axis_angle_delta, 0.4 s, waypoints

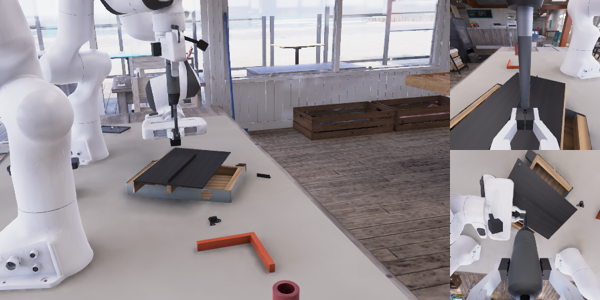R 362 7 340, 0 0 -100, 14 -99 0, 38. L 362 19 145, 0 -99 -11, -100 0 0, 2. Camera 260 -1189 486, 19 93 -31, 98 -21 -4

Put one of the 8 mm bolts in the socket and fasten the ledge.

right position: 0.0 0.0 0.3; gripper: 0.0
left position: 0.0 0.0 0.0; rotation: -0.94 -0.22 0.27 0.1; gripper: 0.6
